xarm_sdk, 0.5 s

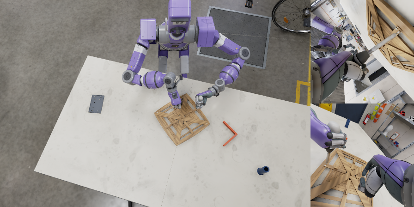R 500 0 138, 0 0 -100, 94 34 0, 0, tips 17 36 106, 18 58 108, 6 43 74, -10 40 66. L 546 147 165, 96 -26 -5, 26 96 6, 0, tips 35 -63 103, 20 -37 69, 5 -35 68, -9 -33 62. Base. Camera 1170 -88 1689, -40 -4 -92, -1 100 -3
right.set_servo_cartesian([499.9, 0.1, 138.2, 179.9, -0.2, 110.1])
right.set_gripper_position(0)
right.move_thumb(17.5, 36.4, 106.4)
right.move_index(18.3, 58.3, 107.6)
right.move_middle(6.4, 43.0, 74.0)
right.move_ring(-9.9, 40.0, 66.2)
left.set_servo_cartesian([546.0, 146.5, 164.5, 132.1, 85.5, 117.2])
left.set_gripper_position(0)
left.move_thumb(35.4, -63.3, 102.7)
left.move_index(19.8, -36.7, 68.9)
left.move_middle(5.5, -35.5, 68.4)
left.move_ring(-8.8, -32.9, 62.2)
base.move(0.0, 0.0, 0.0)

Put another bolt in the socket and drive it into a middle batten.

right.set_servo_cartesian([499.8, 0.0, 138.2, 179.9, -0.2, 110.1])
right.move_thumb(17.9, 36.6, 106.6)
right.move_index(18.0, 58.0, 107.5)
right.move_middle(6.4, 43.5, 73.6)
right.move_ring(-10.0, 39.9, 66.3)
left.set_servo_cartesian([544.7, 146.6, 160.6, 134.3, 85.3, 119.2])
left.move_thumb(34.0, -64.3, 102.3)
left.move_index(21.1, -46.5, 56.8)
left.move_middle(5.1, -44.5, 59.4)
left.move_ring(-9.3, -41.8, 54.2)
base.move(0.1, 0.1, 0.0)
